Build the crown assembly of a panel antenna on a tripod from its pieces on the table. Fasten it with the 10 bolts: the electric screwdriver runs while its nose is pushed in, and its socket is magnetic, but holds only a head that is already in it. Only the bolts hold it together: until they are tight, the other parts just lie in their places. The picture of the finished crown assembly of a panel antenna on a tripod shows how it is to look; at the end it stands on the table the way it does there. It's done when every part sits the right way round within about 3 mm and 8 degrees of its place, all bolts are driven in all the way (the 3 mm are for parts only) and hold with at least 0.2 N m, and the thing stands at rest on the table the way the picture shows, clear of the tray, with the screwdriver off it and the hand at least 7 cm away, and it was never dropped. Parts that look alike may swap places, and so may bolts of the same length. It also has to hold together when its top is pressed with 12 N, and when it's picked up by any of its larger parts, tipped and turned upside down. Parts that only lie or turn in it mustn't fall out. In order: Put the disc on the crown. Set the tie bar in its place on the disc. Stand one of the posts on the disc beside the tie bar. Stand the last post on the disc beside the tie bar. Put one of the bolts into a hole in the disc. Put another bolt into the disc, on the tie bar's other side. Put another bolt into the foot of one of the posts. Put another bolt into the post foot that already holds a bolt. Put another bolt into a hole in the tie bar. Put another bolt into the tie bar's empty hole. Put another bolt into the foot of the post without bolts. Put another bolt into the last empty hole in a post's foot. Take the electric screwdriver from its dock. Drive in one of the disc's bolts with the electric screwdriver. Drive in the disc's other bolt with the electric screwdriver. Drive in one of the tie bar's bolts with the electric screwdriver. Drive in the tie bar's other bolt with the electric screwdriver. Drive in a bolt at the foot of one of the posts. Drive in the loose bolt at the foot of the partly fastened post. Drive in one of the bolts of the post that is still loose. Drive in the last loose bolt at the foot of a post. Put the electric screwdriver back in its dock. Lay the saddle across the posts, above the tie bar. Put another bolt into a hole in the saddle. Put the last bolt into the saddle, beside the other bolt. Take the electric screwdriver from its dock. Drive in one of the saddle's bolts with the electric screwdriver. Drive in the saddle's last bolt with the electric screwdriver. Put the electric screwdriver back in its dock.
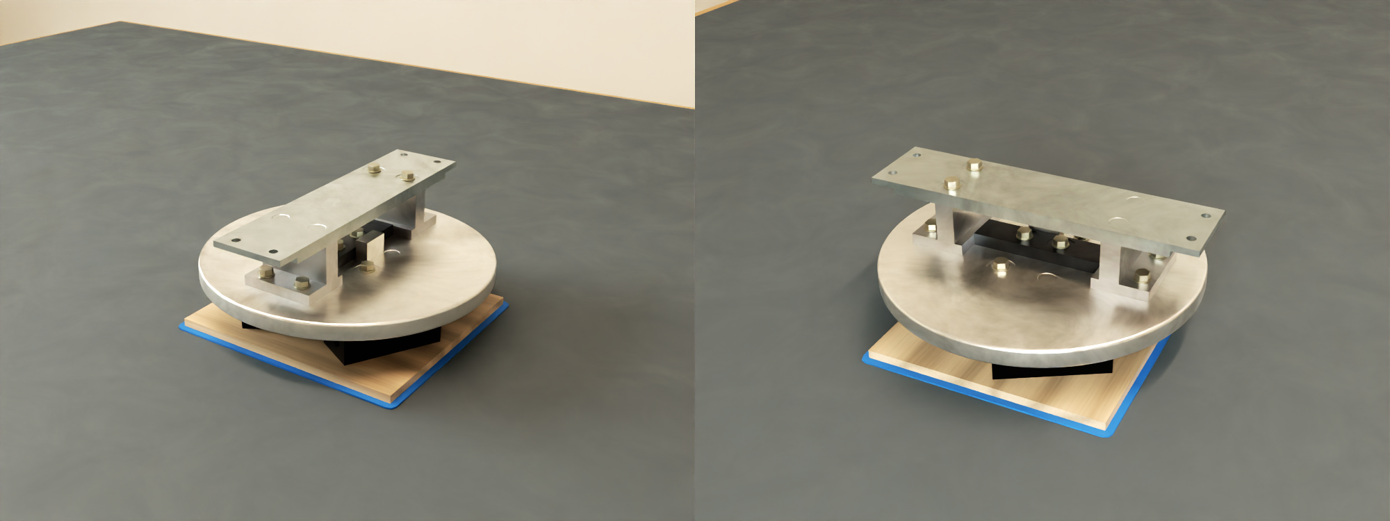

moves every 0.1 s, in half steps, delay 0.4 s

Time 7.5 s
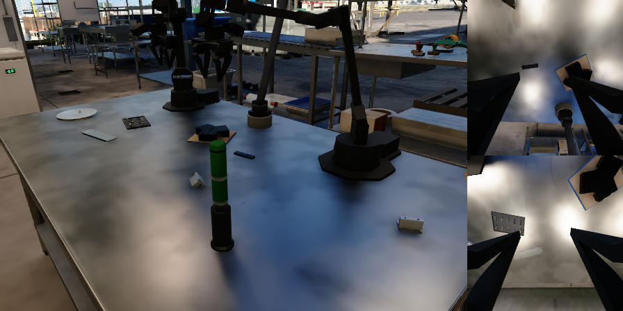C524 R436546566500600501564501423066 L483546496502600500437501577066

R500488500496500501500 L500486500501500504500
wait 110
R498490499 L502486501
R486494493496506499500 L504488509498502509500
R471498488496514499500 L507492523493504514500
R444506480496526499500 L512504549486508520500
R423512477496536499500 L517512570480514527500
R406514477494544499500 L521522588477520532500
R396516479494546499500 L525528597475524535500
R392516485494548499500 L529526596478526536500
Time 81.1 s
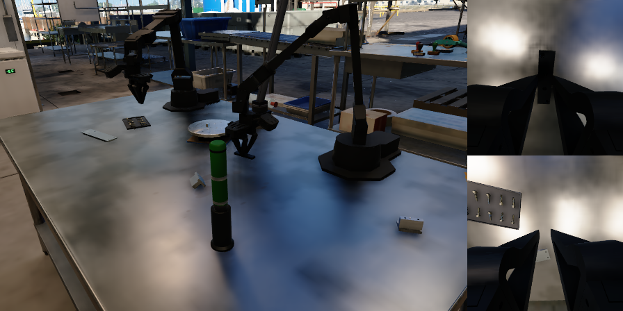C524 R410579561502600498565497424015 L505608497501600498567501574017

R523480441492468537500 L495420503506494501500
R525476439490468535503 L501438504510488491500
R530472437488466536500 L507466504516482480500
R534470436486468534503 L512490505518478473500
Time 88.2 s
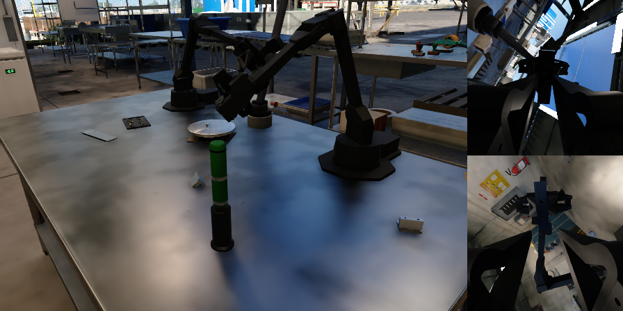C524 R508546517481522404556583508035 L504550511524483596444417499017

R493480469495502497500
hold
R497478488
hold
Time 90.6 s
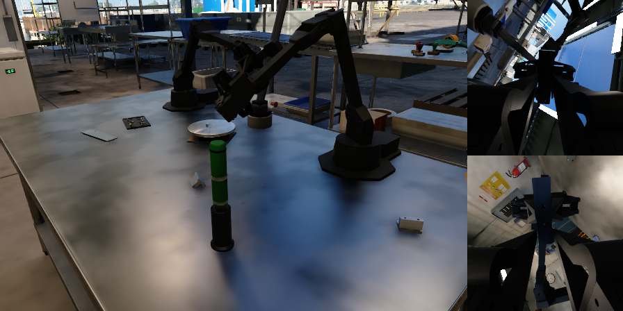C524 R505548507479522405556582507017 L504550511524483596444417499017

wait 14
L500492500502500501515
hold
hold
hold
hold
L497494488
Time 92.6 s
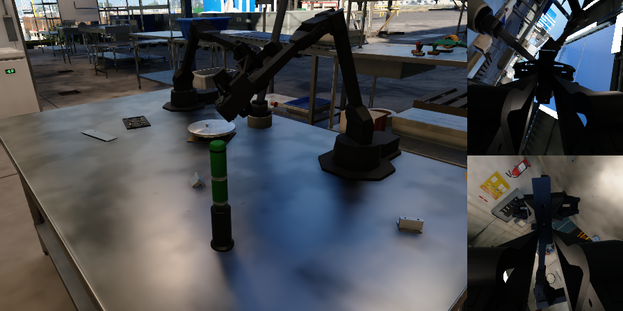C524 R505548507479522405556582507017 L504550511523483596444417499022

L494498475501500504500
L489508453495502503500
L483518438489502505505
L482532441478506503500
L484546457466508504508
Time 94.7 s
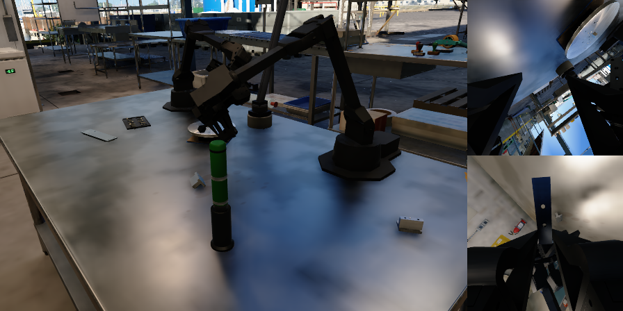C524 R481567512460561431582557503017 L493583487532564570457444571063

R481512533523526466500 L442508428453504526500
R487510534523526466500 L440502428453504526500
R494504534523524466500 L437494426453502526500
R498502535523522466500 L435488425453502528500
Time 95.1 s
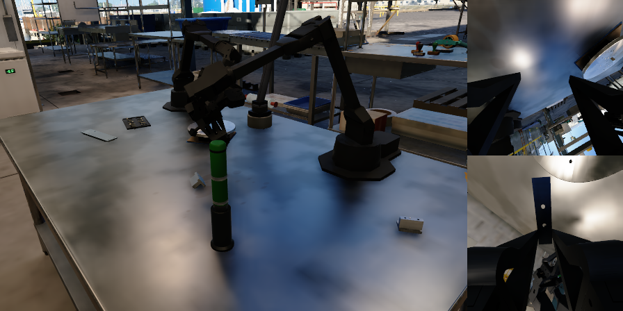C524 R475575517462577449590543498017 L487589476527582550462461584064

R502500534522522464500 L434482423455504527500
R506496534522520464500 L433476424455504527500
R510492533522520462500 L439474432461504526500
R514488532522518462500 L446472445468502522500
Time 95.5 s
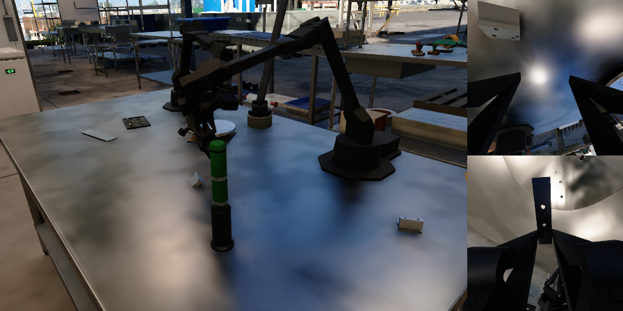C524 R473582524470590467595528490017 L479591464518595527467480592064

R518492531522518462500 L461474464479502517500
R518504533522518464500
R516516525518514471500
R510526516512508481500
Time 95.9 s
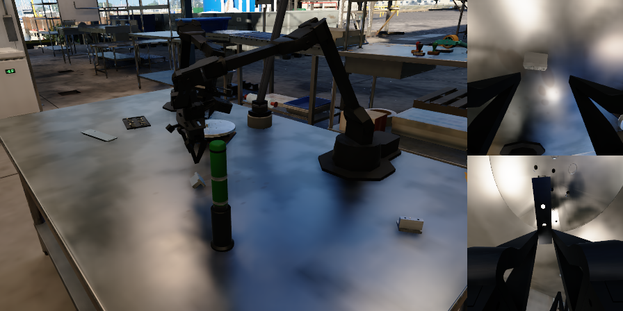C524 R474586530485598485598512482017 L470589453506600504470498595064

R506522507505504488500
hold
R501500498
hold
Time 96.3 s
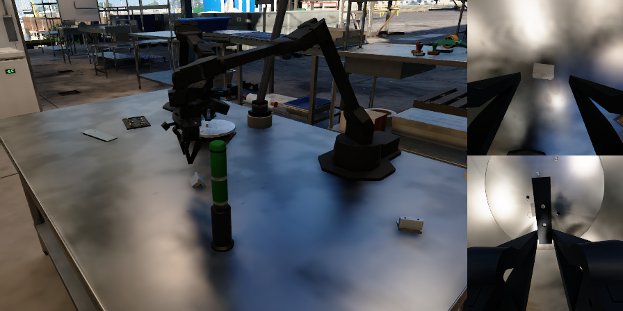C524 R476589535502600499596498474017 L468588449503600498471503596064

hold
hold
hold
hold
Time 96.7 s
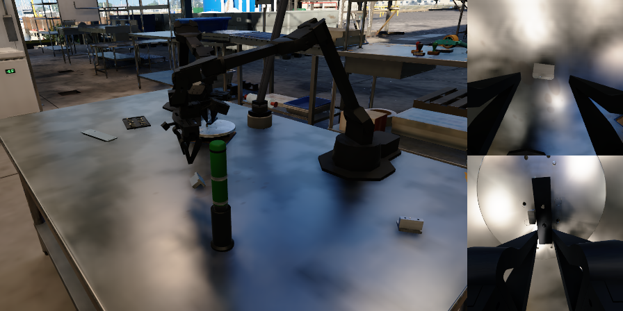C524 R477592536505600501596495473017 L468588449503600498471503596064

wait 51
L492486500
R499494496 L496494499497502505500
R497500495 L500504500497504505500
R497508495 L509520502497508507500
R495512495 L513530503497512507500
L511526502498512509500
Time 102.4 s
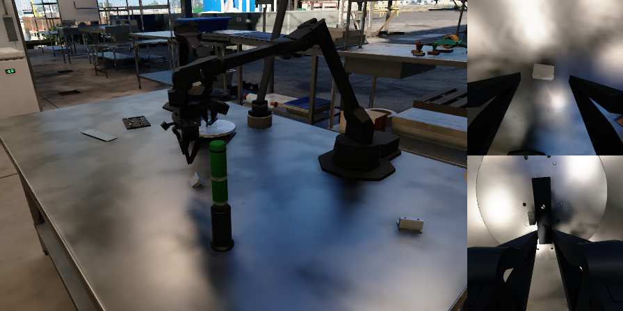C524 R477592536505600501596495473017 L467588449503600497471503596064

R497500497 L509514502498510509500
L502496501
L498482500
hold
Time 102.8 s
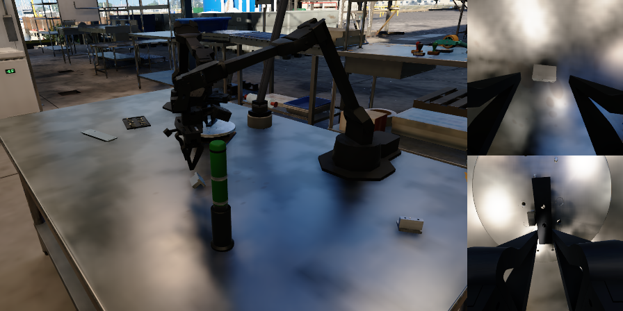C524 R476594536505600501596495473017 L469594449503600497474504597064

hold
hold
hold
hold
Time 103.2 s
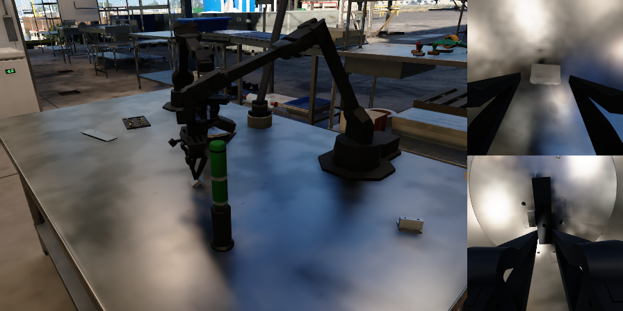C524 R476595536505600501596495473017 L471600450502600497478504597064

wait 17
R501492496
hold
hold
hold
hold
hold
hold
hold
hold
hold
hold
hold
L492472500
R501488496 L494488499499500506500
R501486496 L496508501499500504500
R501488496 L496518501500500502500
R499492496498500500500 L497524503
R499494496 L499526502
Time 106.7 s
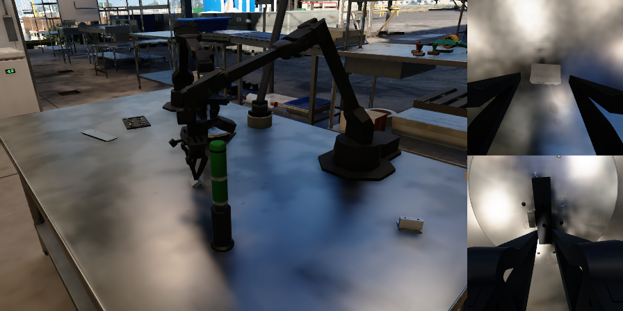C524 R476595536505600501596495473017 L471600450502600497478504597064

R499496496 L499520502
R499498496500502500500 L497512503
R501498496
R503496493498500499500
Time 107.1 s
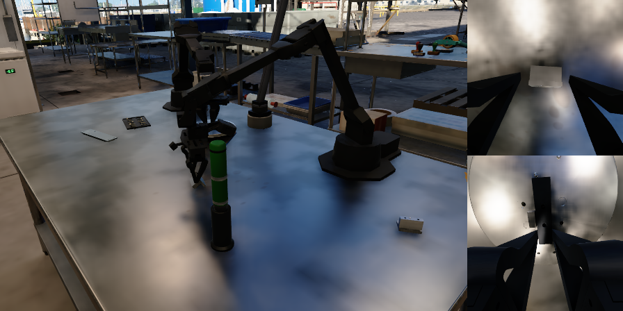C524 R476595536505600501596495473017 L471603450502600497478504597064

R504492489493500497500
R505492486
hold
R505492495496500499500
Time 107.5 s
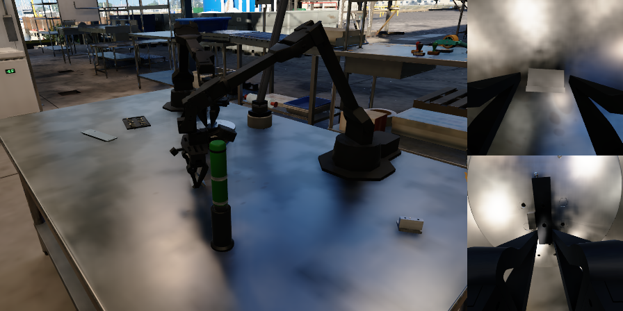C524 R476596536505600502596496472017 L471606450502600497478504598064

R504494501500500500500
R503494505502500501500
hold
R502496500500500500500
R501498494498500499500
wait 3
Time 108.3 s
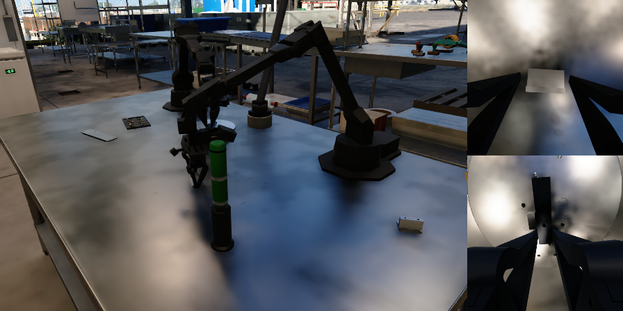C524 R476596536504600502596496472017 L471606450502600497478504598064

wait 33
R501498494498500499514 L496492501501500504460
R501498494498500499507 L496492501501500504460
L496492501501500504460
L496492499499500504460
L496490499499500504460
L496490499499500504490
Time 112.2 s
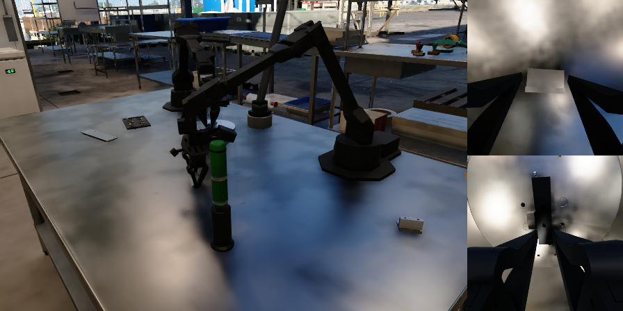C524 R476597536505600502596496473022 L471607450502600497478503598056

L496490499499500502490
L496490499499500502490
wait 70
R503482493
R502454491493500497500
R503426487490500494500
R504408481489500488500
R503406470489500478500
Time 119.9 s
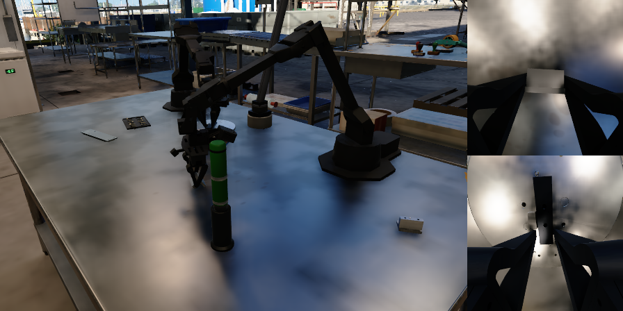C524 R476597536505600502596496473023 L471607450502600497478503598043

R500428459490500465500
R498450449488502458504 L494478499499500504500
R494462442487502454500 L489452498498500509500
R492470438485504454500 L484428500498502511500
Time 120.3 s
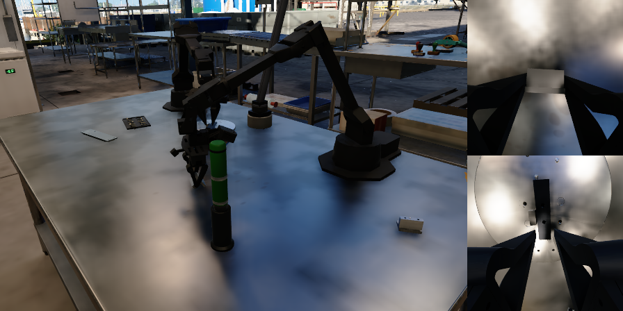C524 R476592536507600503596494473024 L471607450502600497478503598043

R489464437481504455500 L481408505501506514500
R486458433479506456500 L473400515505512519500
R481452430475508457500 L468412530508520525500
R475448430473508457503 L465426541511528528500
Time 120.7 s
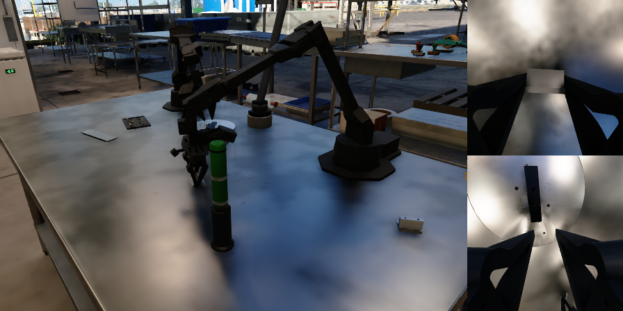C524 R476587529529596499593472474028 L472607450503600497478503598043

R468444427471510457500 L459434551514532534500
R461440429470510460497 L458438555515534536500
R455436431468512462500 L458440555513534536500
R449432432465514465500 L459438553511532537500
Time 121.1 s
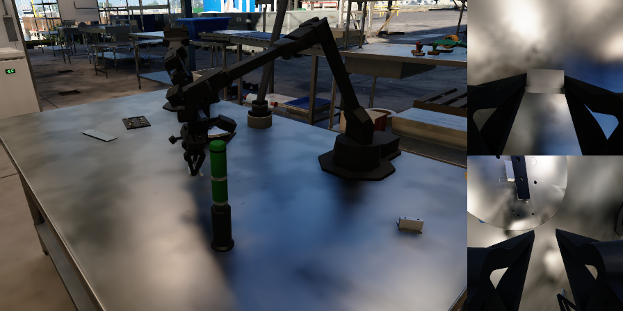C524 R473583520550586490582449476029 L470598453498600501485499599043

R443428431465516465500 L459434551509532539500
R435426433463516466500 L459432551509532539500
R426424437462516468500 L460428549508530541500
R418422439460518470500 L462426548508530541500
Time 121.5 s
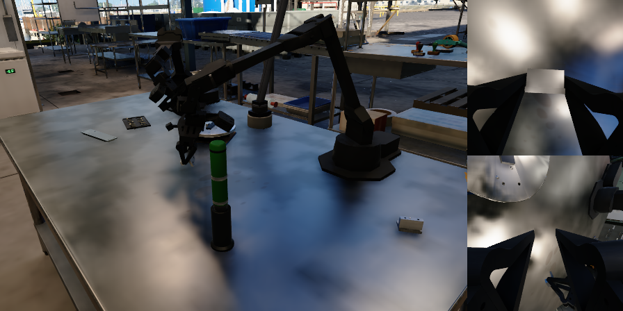C524 R467577510566571476568430481028 L464594461484598510506490599043

R412420443461520472500 L464422548506528544500
R411420447463522474500 L464420546504528544500
R413422453463522476500 L465416543502526545500
R421428461467520481500 L467414541500524545500
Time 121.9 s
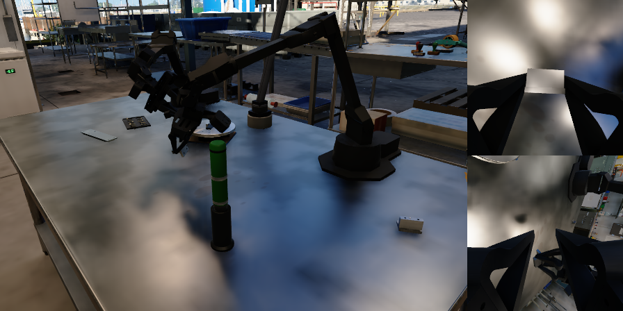C524 R457568500575552460553416490028 L458589468470593520527489596043

R436438472472516486500 L468412538498522546500
R455448482479510491500 L469408536497520548500
L471406536495520548500
L473404533495518548500
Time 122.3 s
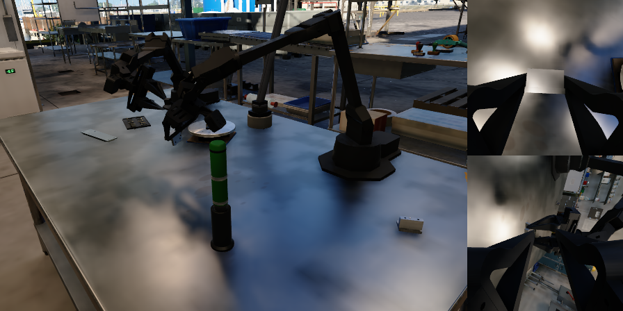C524 R443560492575533443540408501028 L453582475456586528545494589043

L474402531493516549500
L477404526493514547500
L482412519493510541500
L489424513495506532500
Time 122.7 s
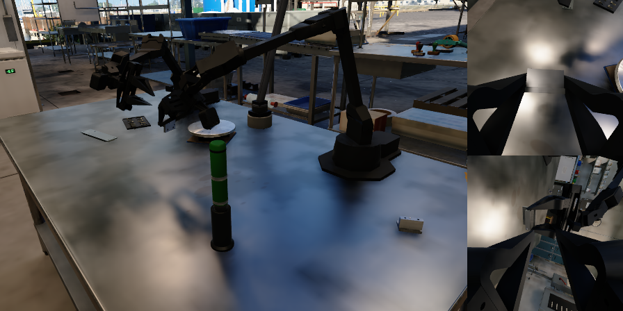C524 R436556490573524437536407506028 L448573481443575533557508582043

L494438508
hold
hold
hold
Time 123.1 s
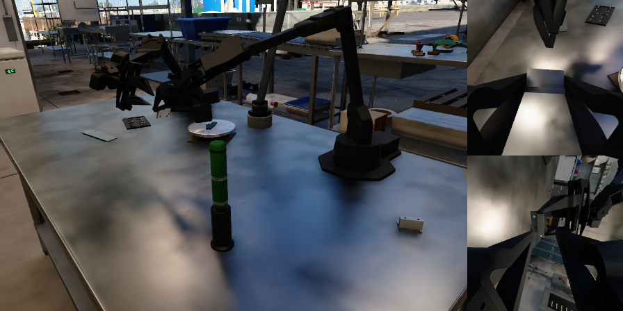C524 R436556489573524437535407506028 L445565484431564535561524576043

hold
hold
hold
hold
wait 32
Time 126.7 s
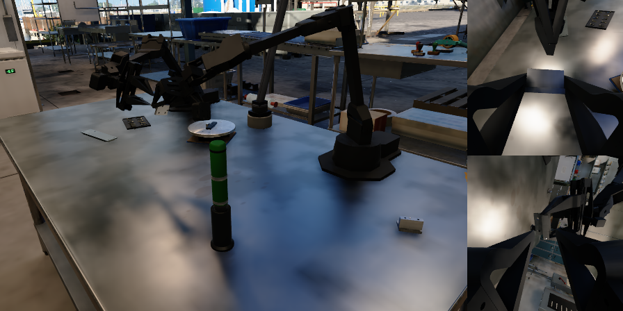C524 R435556489573524437535407506028 L444563485429561535560526576043

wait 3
R503476497
R510480491
R517484484
R526486479
R533486476
R533486474
R531484474
R525484476
R520482481494500499500
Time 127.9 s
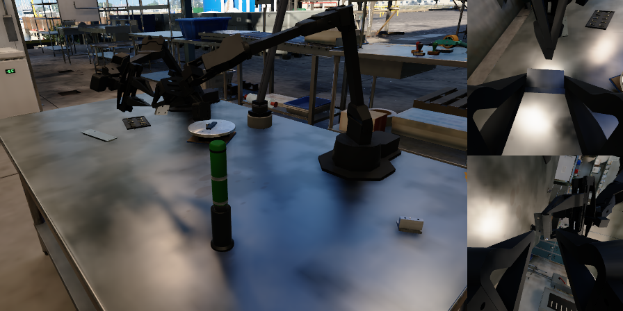C524 R437556488573524436535407506028 L444563485429561535560526576043

R513480487
hold
hold
hold
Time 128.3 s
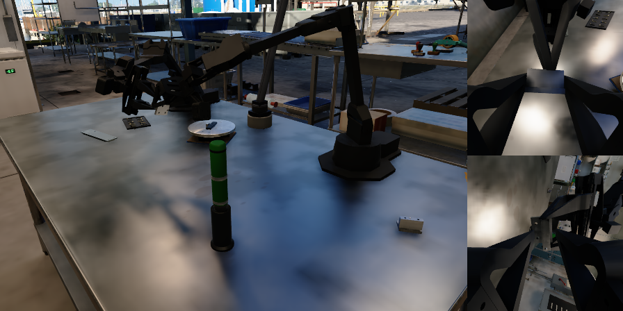C524 R442558484574524437535407506028 L444563485429561535560526576043

hold
hold
hold
hold
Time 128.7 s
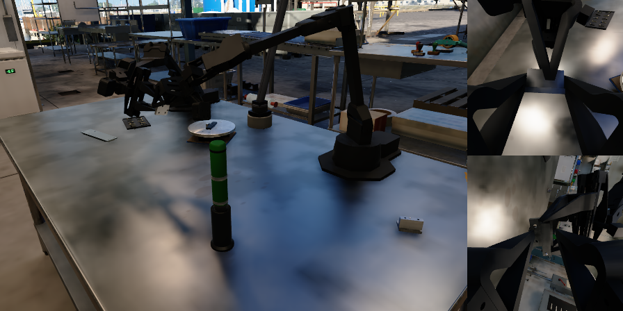C524 R443558483574523437535407507028 L444563485429561535560526576043

hold
hold
hold
R501476498
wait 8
R501476498494500501472
hold
hold
hold
hold
hold
hold
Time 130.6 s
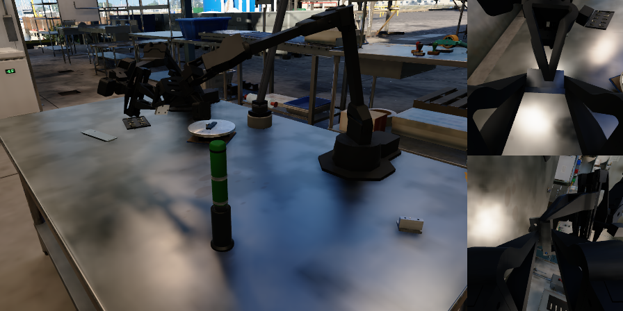C524 R443558482574523437535407507012 L444563485429561535560526576043

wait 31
L500460502500500510515
hold
hold
L500462502
L506460499499498506500
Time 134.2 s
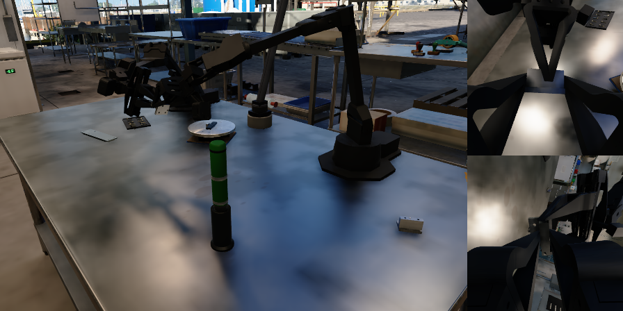C524 R443558482574523437535407507009 L444563485429561535560526576043

L517454492
L533446482499498504500
L548440468499498504500
L553442444500492502500
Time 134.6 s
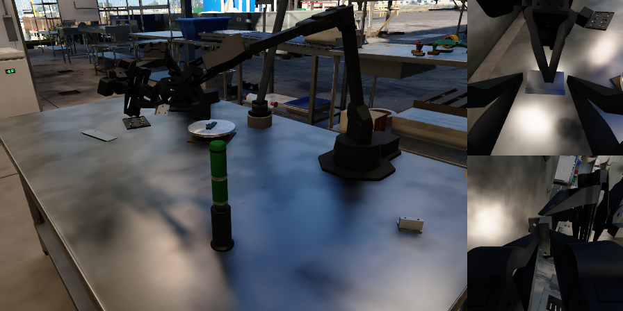C524 R443558482574523437535407507009 L444563485429561535560527575058

L550454418501484498500
L547472396502476491504
L546488380504472489500
L546496374503468487500
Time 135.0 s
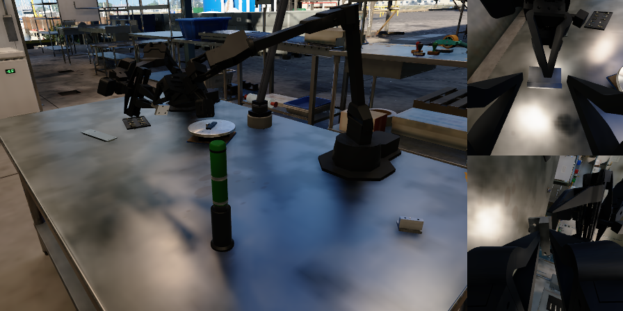C524 R443558482574523437535407507009 L448560483429561534560527576058

L550500371503468487500
L554500374505466485500
L559500375505466485500
L564500378505464485503
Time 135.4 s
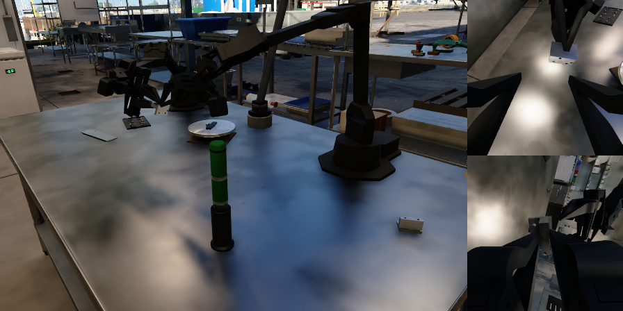C524 R443558482574523437535407507009 L455559469430565528553522582062

L569500383503464487500
L574500388503464487500
L579500393503464485496
L586500395505462485497
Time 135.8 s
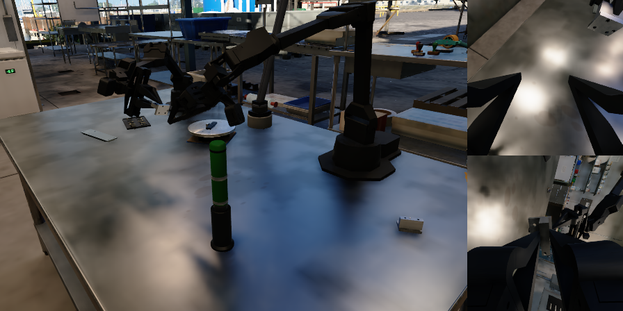C524 R443558482574523437535407507009 L463564448433573517538513592062

L591498398505462485500
L598498401505462486500
L603500404505462486500
L606500409505460485500
